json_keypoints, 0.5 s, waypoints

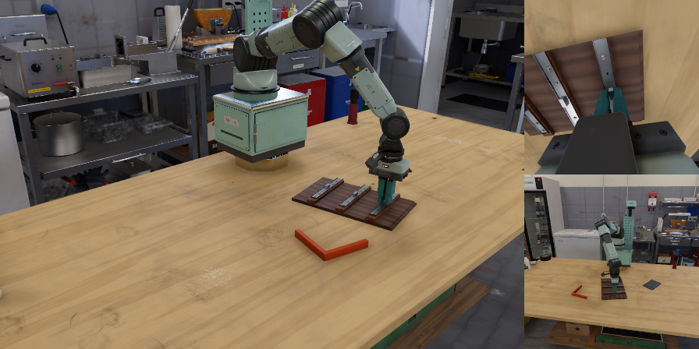R 513 14 38, -1 0 -100, 97 23 -1, 11. Camera 1220 -1065 647, -69 60 -40, 66 75 0
{"arm": {"points": [513.5, 13.8, 157.8, 497.6, 10.4, 37.9, 527.4, 17.3, 37.7]}}

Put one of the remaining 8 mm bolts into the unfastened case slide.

{"arm": {"points": [513.4, 13.0, 160.1, 488.2, 7.5, 40.3, 536.7, 18.6, 39.9]}}
